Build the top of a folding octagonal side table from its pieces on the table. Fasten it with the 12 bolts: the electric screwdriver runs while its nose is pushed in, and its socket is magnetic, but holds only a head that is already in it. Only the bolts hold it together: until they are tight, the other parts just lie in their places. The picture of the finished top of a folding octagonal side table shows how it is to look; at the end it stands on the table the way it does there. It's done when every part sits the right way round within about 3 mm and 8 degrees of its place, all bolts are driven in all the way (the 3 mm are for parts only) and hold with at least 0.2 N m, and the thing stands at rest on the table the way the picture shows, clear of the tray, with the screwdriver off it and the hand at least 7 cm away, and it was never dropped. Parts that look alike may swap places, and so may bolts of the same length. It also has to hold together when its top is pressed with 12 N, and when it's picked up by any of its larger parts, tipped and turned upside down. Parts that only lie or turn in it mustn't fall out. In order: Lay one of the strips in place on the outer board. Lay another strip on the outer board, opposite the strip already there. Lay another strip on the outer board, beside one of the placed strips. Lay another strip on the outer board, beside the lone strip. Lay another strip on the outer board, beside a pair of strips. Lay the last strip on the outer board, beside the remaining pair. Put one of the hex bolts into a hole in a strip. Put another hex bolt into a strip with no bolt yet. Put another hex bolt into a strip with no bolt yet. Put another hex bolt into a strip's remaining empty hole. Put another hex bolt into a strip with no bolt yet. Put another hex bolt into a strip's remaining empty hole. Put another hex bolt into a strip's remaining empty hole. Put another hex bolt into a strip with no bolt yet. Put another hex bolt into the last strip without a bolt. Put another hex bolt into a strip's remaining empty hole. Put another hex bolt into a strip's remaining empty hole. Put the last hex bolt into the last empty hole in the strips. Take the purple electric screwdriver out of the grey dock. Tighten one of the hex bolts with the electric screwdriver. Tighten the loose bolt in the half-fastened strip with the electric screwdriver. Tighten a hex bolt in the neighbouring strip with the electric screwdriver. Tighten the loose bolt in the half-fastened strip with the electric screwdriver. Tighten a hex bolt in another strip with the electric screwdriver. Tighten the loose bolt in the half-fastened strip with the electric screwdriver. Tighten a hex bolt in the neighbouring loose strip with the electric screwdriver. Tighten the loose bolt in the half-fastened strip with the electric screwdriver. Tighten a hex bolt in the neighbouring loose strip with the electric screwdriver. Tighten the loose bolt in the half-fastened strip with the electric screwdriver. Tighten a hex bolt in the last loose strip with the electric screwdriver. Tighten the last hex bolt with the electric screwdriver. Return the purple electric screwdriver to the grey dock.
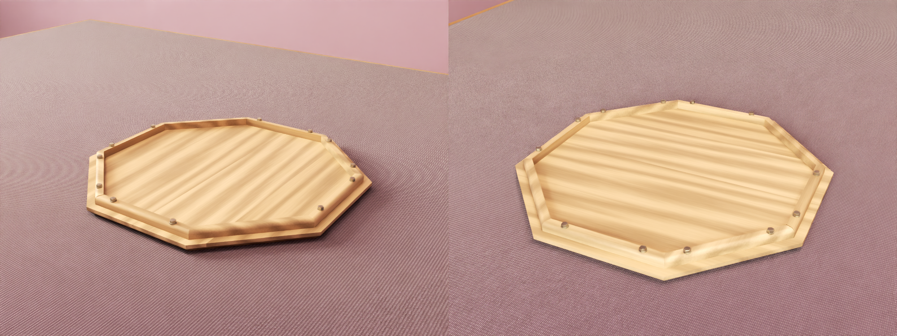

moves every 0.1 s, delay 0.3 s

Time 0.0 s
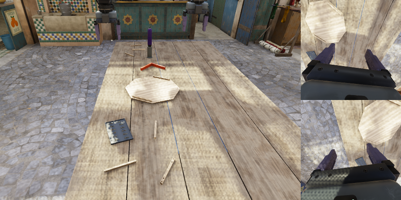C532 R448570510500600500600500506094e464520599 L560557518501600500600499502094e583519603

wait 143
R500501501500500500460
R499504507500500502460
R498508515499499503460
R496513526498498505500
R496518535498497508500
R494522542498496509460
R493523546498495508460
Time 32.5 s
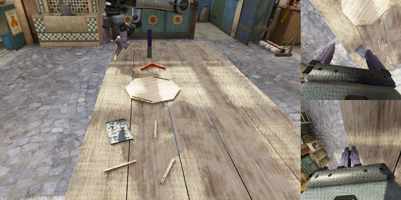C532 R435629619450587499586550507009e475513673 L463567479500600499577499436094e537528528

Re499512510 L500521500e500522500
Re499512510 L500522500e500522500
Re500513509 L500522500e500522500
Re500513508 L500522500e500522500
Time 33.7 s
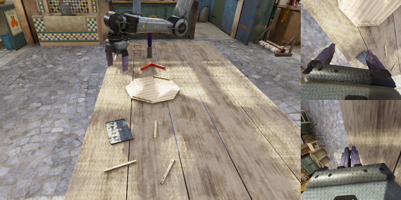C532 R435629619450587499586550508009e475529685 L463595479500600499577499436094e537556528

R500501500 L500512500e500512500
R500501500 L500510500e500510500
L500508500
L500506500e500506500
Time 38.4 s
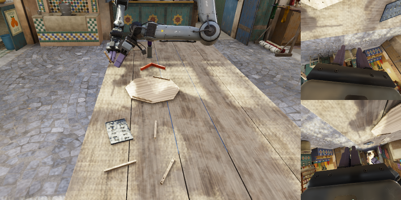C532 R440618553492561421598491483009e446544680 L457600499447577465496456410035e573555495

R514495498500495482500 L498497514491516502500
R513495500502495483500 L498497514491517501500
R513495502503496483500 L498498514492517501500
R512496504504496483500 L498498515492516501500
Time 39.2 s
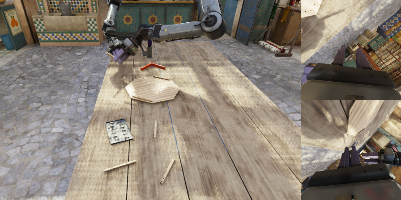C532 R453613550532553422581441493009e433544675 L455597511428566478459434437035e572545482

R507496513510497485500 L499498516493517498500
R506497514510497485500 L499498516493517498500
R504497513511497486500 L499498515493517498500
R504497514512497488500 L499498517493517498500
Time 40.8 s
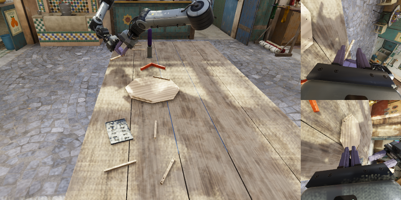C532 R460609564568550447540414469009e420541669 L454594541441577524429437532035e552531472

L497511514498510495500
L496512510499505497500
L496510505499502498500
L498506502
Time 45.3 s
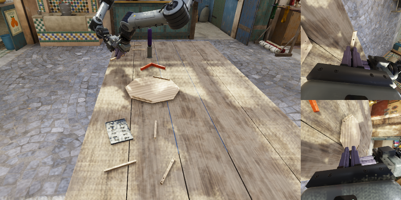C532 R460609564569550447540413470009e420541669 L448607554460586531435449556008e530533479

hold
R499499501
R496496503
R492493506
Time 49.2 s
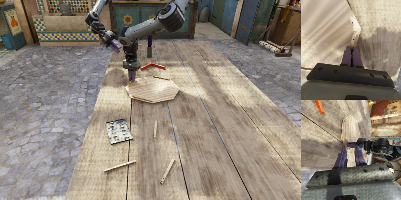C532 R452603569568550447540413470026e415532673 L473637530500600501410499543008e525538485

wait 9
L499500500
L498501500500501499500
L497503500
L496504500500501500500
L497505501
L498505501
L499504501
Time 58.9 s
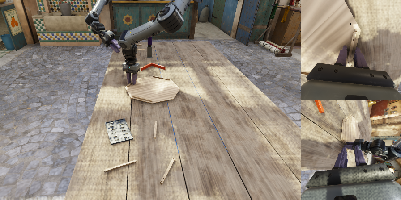C532 R452603569568550447540413470026e415532673 L472642530500600501411500545026e524539487

R472503509495487507503 L502481486498500502500
R469505512495485507495 L504481475496499504500
R468506515495484507500 L506483466494500505500
R468506519494484508500 L508485457493500506500
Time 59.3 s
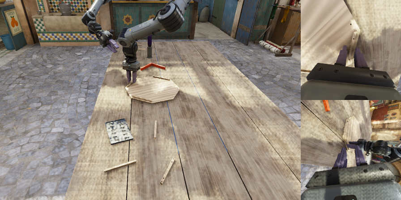C532 R447604571571551452546414477029e411531670 L472637529499600500411499545026e525537485

R469506523494484508505 L509486454493500507500
R471506525495484508500e485488489 L508486454492500508500
R472506528495484507500e484482490 L507486454492500508500
R472507532495484507500e484479492 L507485454492500508500
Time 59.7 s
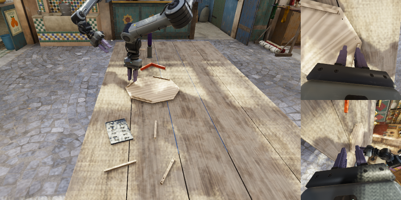C532 R432606578575556464559419497029e403527663 L474629514492599492411496545026e534531476

R474507535495485508500e487479495 L508485453492500508500
R477508538495485508500 L510485453492500507500
R479509540495484508500e494483500 L509485454492500507500
R481509542495484508500 L508487457493500507500
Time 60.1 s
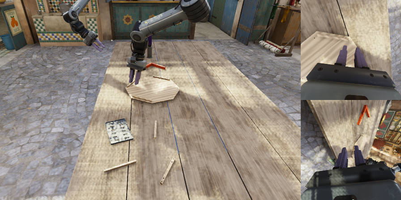C532 R419609591575562478566427519024e396520659 L478623494480596480412491546026e549523467

R483509543495484508500 L507488463494500507500
R487509545495484508500 L505492476496500505500
R491508545495484507500 L503495487497500503500e508492498
R493508546494484507500 L500497494
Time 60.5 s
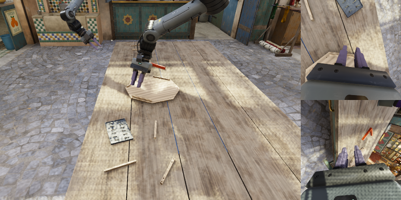C532 R410613609571570490567438541024e393512659 L482616473470590469413487547026e564515463

R496509546494485508500
R501508547495485508500
R505507548495484508500
R509507549494484508500
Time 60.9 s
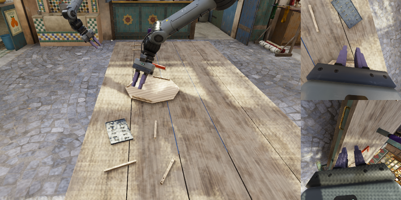C532 R405617629564577500561450562024e393505664 L483613466465587464414485548026e569511462

R513507548494485508500
R517507547495485508500
R520508545495485508500
R524508543494485508500
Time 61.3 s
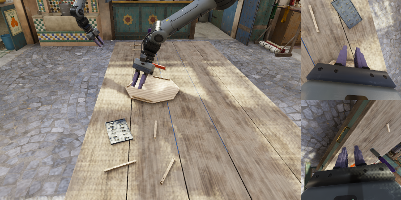C532 R407620651553584507549463579024e394493668 L483613466465587464414485548026e569511462

R527508542494485508500
R529508539495485508500
R532508536495485507500
R536509532494486507500
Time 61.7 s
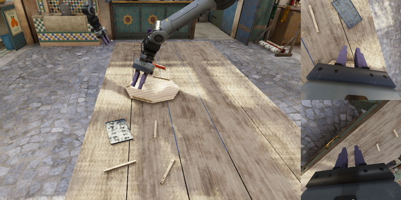C532 R416624672541591511532475591024e395484669 L483613466465587464414485548026e569511462

R539510530494486507500
R541510527495486507500
R541509524495486508500
R542508521495486508500
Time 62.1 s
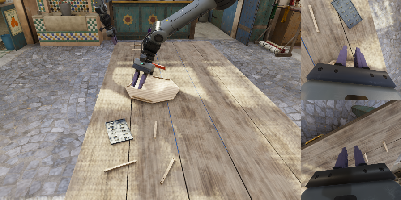C532 R430628688528595511512485598024e396486671 L483613466465587464414485548026e569511462

R543508519495486507500
R545509514495487507500
R546510509495487507500
R544510506495488506500
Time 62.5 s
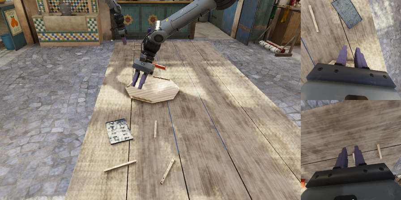C532 R448632699515599508491493599024e401498675 L483613466465587464414485548026e569511462

R538508504496489505500
R526506502497493504500
R514503501498496503500
R506502501
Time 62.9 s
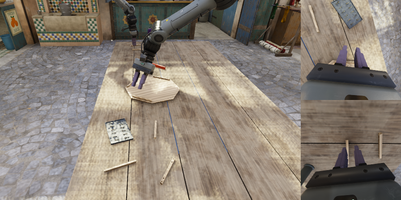C532 R468636704505600503472499596024e413514682 L484613466465587464414485548026e569511462

hold
hold
hold
hold
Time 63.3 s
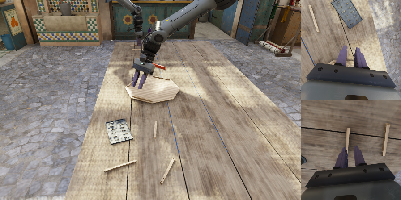C532 R476638705500600500464500593024e421520685 L484613466465587464414485548026e569511462

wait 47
R499500501500499500508
R493501508
R486502515
R479502523
R473502528500499500500
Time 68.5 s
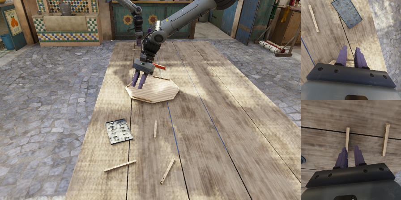C532 R476638705500600500464500593024e421520685 L484613466465587464414485548026e569511462

R471503530
R471504529
R474505527500499500500
R479507522
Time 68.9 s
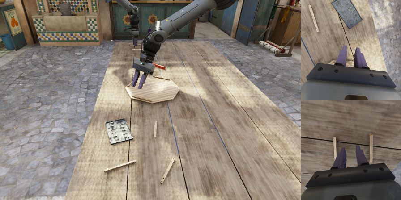C532 R465639716500600500463500593032e420518685 L484613466465587464414485548026e569511462

R488510513
R495512505
R499511501
R500507500
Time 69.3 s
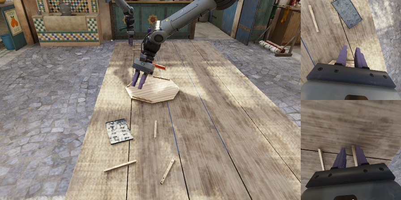C532 R455642727500600499462501593032e421519686 L483613466465587464414485548026e569511462

R500503500
R500501500
R500500500501500500468
hold
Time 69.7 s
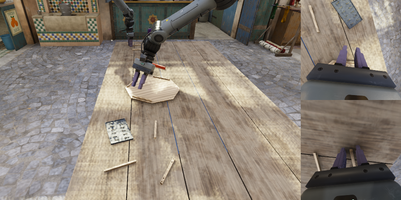C532 R454646728500600499462501593032e423521686 L484613466465587464414485548026e569511462

hold
hold
hold
hold
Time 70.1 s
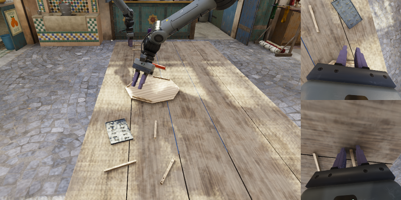C532 R454646728500600500462500593032e423521686 L483613466465587464414485548026e569511462

hold
hold
hold
hold
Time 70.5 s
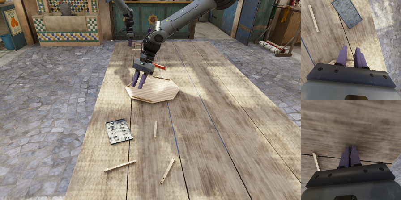C532 R454646728500600500462500593008e423521686 L484613466465587464414485548026e569511462

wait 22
R500499500 L500499501500501500510
R500495500 L498497506501503501500
R500490500 L495495514501507503500
R499483496500501499500 L492492522501511504500
R498479489499504497500 L491489529502514505500
R494480476499508495500 L489488533502517507500
R493483464499511493500 L489488535502518507500
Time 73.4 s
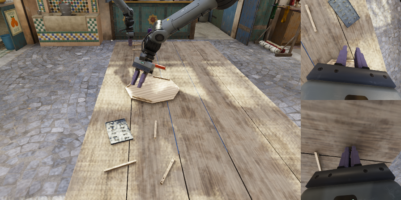C532 R454644728500600500462500593008e422520686 L482612469461586467417483553028e571510462

R491485456499513491500 L489487535502517507500
R490486453500514490500 L489485534503517507500
R490486450500515489500 L490486536503518507500e502497500
R492486449499515489500 L490486536502518507500
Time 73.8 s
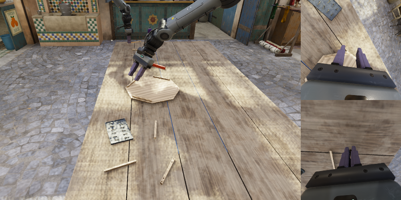C532 R452635718507600499473503596008e411510682 L478607483448583481434474570036e574509463

R492487451499515490500 L489486536502517507500
R492488452499515490500 L489489535503516506500
R491488453499515489500 L486495529502513505500
R492489453500515489500 L485501521501510504500
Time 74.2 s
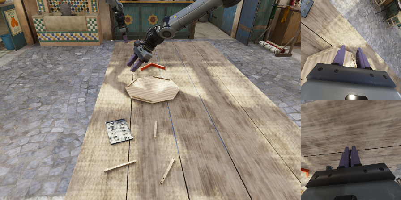C532 R449629696521598496496505600008e400495675 L474600499436577499458466584036e575508463

R494491453500515490500 L487506513
R496493452499515490500 L492507505501502501500
R496494450499515489500 L496505502
R496495450500514489500 L498502500
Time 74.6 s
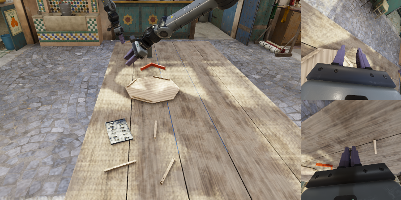C532 R445623674535593488520505598008e396486671 L468597512432572515479461590036e571511463

R498495450500514490500
R500495450499515490500
R502495451499515490500
R502495451500515490500
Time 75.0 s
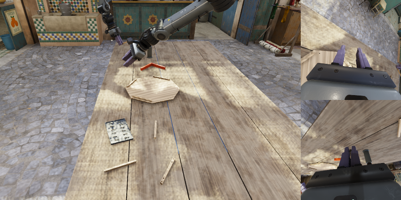C532 R444620652545587479542500591008e395483669 L466600514431571517481460590036e568513463

R502495450499515490500
R502495450499515490500
R504495451499515490500
R506495452500515490500
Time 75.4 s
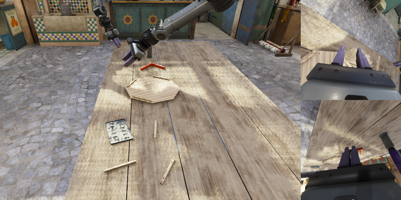C532 R444618630552579467561492578008e395487670 L465600514431571516481460590036e568513463

R506495452500515490500
R507495452499515490500
R509496451499515490500
R511496451500515490500
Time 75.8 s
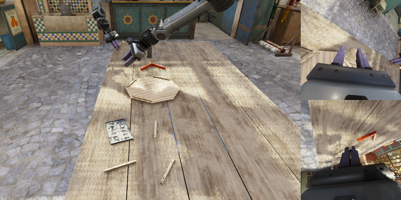C532 R446615607554570454576482562008e396495670 L465600514431571516481460590036e568513463

R512496451500515491500
R513496452499515490500e504530491
R514497453499515490500
R514499454500514491500
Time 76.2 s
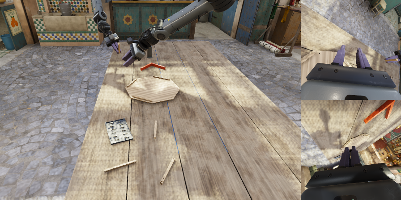C532 R450613585553562441585469544008e397506669 L466600514431571516481461590036e568513463

R515501454500515490500
R515502453499515490500
R517504454500515490500
R516505455500515490500
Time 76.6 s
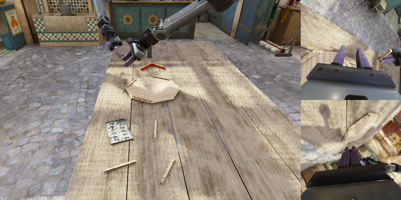C532 R456612564547554430587456524008e400521664 L465600514431571516481461590036e568513463

R515504454500515490500
R515505454500515491500
R514506457500514492500
R513506463500513492500
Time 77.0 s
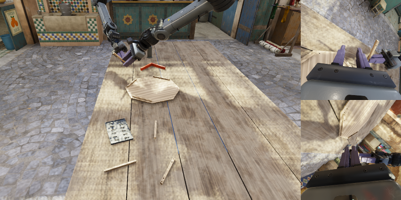C532 R463614542537546420582443505008e409539658 L466600514431571516481461590036e568513463

R510504474500509494500
R506503485500505497500
R501502493500503499500
R501500497
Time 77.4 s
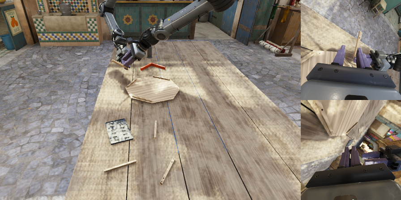C532 R469616523525542413572432488008e422555649 L466600514431571516481461590036e568513463

hold
hold
R500500500
hold
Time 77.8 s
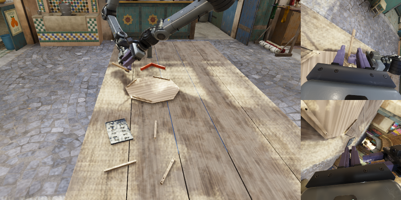C532 R470617519521541412569430484008e426559646 L465600514431571516481461590036e568513463

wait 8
L498502501
L496505502499500500500
L492509503e488505501
L490512503
L490511503500500501500
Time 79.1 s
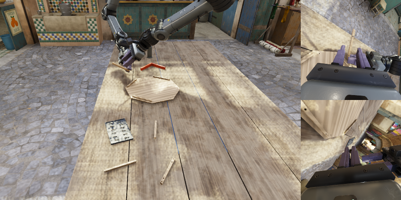C532 R471617518522541412570430484008e426559646 L465600514431571516481461590036e567513463

L492509502
L495507501
L496504501499500500500
hold
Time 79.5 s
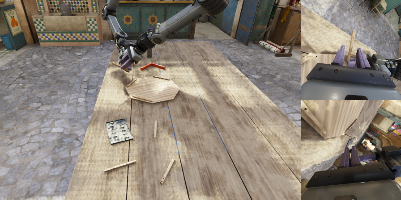C532 R470617518522541412570430484008e426559646 L461605515431570516481461590036e562516464

hold
L500500500500500500464
L500500500
hold
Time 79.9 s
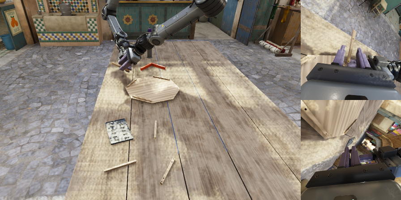C532 R471617519522541412570430484008e426559646 L459606516431571515481462590036e560518465

hold
hold
hold
hold
hold
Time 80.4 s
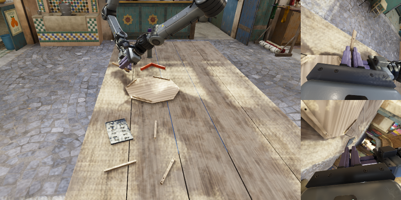C532 R471617519522541411570430484008e426558646 L459607516431570515481462590008e560518465

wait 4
R500500499500500500518
hold
hold
hold
R500500500
hold
hold
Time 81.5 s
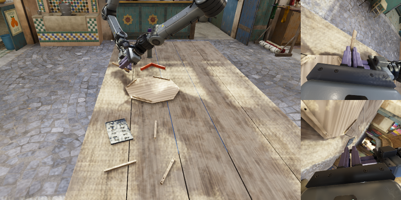C532 R471617518522541411570430484018e426559646 L459606516431570515481462590008e560518465

R499499503
R498497508e493496505
R496494515
R494491520
R495491519
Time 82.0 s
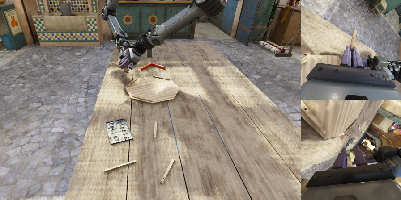C532 R470617519522541412570430484026e426558646 L460606516431571515481462590008e560518465

R497494513
R499496506
hold
hold
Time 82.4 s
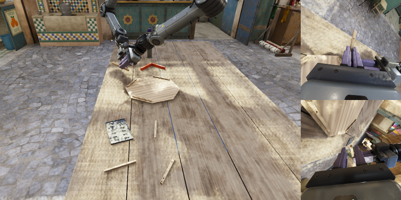C532 R468613527522542412570430484026e422554652 L459606516431570515481462590008e560518464

hold
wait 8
L506501498500499498500
L514503496499496496500
L525505494498493493500
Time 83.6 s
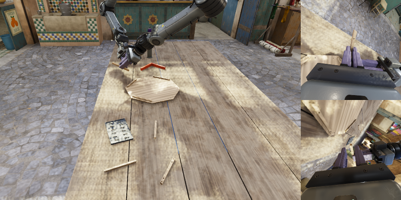C532 R468612528522541412570430484026e421553654 L459606516431570515481462590008e560518464

L536508493498490490500e515494498
L543511491498488488500
L545514489499487487500
L545516490500487486500
